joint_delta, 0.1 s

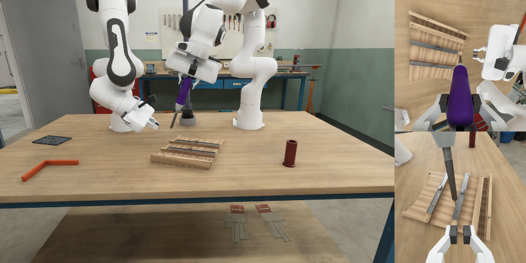R joints 13 7 5 149 91 51 34, 437 -130 895, 2 82 -57, 99 -8 -8, 9. L joints 4 -9 35 135 32 45 17, 437 1 1063, -4 -35 -94, -1 -94 35, 33. Camera 1343 6 1186, -94 4 -33, 4 100 0

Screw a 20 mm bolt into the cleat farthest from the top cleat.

R478481475531449480572501 L505570556439354511658467
